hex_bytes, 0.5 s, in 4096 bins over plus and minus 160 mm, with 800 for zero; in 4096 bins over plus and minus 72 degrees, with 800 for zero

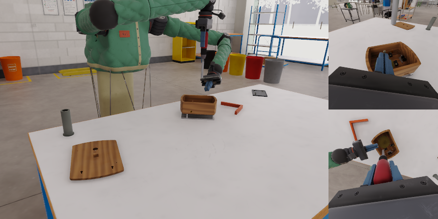R 200 102 1243, 0 100 1, -40 1 -92, 35. L 238 341 1273, -37 31 -88, -87 22 44, 2. Camera 477, 0 34 94, 100 -1 0

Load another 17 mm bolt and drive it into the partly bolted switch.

88880A8528038087E5FDE8D07F08B38368AE8C2FF5
